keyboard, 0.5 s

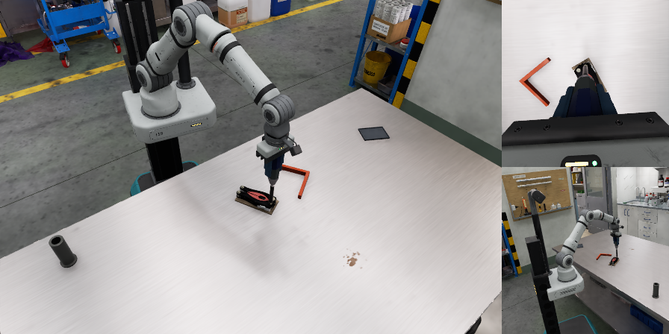R 86 784 787, 0 100 -1, -77 0 -63, 34. Base. Camera 979, 1 70 71, 100 -2 0

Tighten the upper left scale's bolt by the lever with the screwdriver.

> a1 f4 s1 x34
